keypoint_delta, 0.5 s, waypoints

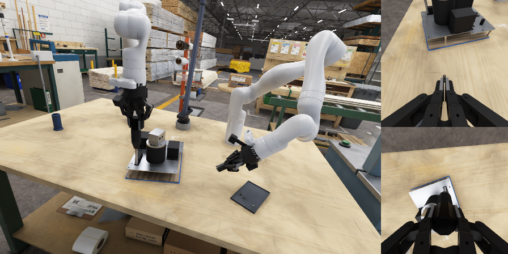R -171 271 635, 2 100 1, -94 1 35, 34. L 171 416 616, -69 70 20, 28 0 96, 2. Camera 501, 4 39 92, 99 -10 0

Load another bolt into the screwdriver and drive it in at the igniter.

R497431491507495500526501492 L501500501497500494499500502
